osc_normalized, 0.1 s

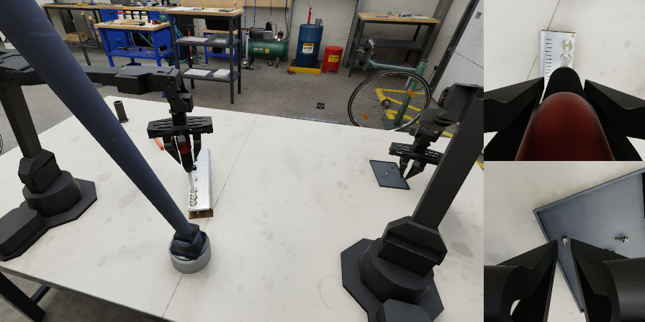R 447 -587 32, 4 0 -100, 19 98 0, 11. L 150 56 191, 0 -2 -100, -39 92 -2, 34. Camera -310 -211 571, 77 20 -60, 26 -97 1

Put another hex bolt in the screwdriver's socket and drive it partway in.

[0.005, -0.003, -0.005, -0.004, -0.006, 0.002, 0.66, 0.000, 0.000, 0.000, 0.000, 0.000, 0.000, 0.29]
